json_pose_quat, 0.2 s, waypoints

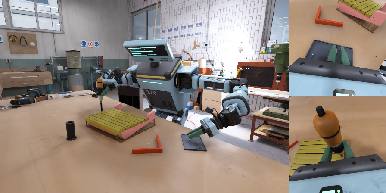R 595 -115 944, 83 10 -55, 12 -99 -1, 35. L 512 450 792, 46 -74 -50, -85 -53 -1, 13. Base. Camera 1241 719 1153, -78 -59 -22, -60 80 0
{"right": {"position": [0.595, -0.115, 0.944], "rotation": [0.031, -0.880, -0.052, -0.471], "gripper": 0.035}, "left": {"position": [0.512, 0.450, 0.792], "rotation": [0.242, 0.755, -0.423, 0.439], "gripper": 0.013}, "base": [0.000, 0.000, 0.000]}

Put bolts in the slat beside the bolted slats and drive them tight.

{"right": {"position": [0.597, -0.114, 0.944], "rotation": [0.030, -0.881, -0.057, -0.469], "gripper": 0.000}, "left": {"position": [0.513, 0.450, 0.792], "rotation": [0.240, 0.758, -0.423, 0.436]}, "base": [-0.001, 0.000, -0.001]}
